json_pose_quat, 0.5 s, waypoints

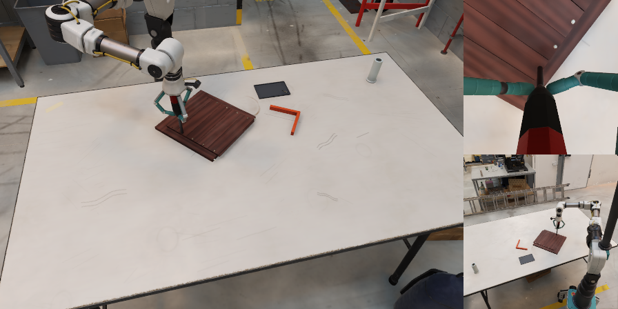R 372 -546 857, 0 1 -100, -18 -98 -1, 18, tips 0 -15 166, 13 7 166, -14 8 166. Base. Camera 903 -1390 1783, -23 61 -76, 93 36 1
{"arm": {"position": [0.372, -0.546, 0.857], "rotation": [0.005, -0.996, 0.090, 0.001], "gripper": 0.018, "thumb": [0.000, -0.015, 0.166], "index": [0.013, 0.007, 0.166], "middle": [-0.014, 0.008, 0.166]}, "base": [0.000, 0.000, 0.000]}

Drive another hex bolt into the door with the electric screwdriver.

{"arm": {"position": [0.381, -0.533, 0.855], "rotation": [-0.084, -0.991, 0.090, 0.057], "gripper": 0.003, "thumb": [0.000, -0.003, 0.160], "index": [-0.001, -0.001, 0.157], "middle": [0.001, -0.002, 0.156]}}
